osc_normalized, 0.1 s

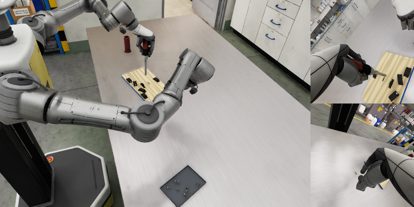R 638 -133 84, -1 -1 -100, -74 68 0, 0, tips 18 39 122, 19 62 124, 7 47 80, -11 43 71. L 594 151 203, -1 9 -100, -97 26 4, 2, tips 16 -37 134, 27 -67 137, 5 -45 127, -11 -47 60. Base. Camera 327 -848 794, 22 70 -67, 95 -30 0

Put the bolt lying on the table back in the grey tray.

[-0.008, 0.031, -0.030, -0.002, 0.008, -0.171, 1.00, 0.000, 0.000, 0.000, 0.000, 0.000, 0.000, 0.000, 0.000, 0.000, 0.000, 0.000, 0.000, 0.000, 0.000, 0.000, 0.000, 0.000, 0.000, 1.00, 0.000, 0.000, 0.000, 0.000, 0.000, 0.000, 0.000, 0.000, 0.000, 0.000, 0.000, 0.000, 0.000, 0.000, 0.000]
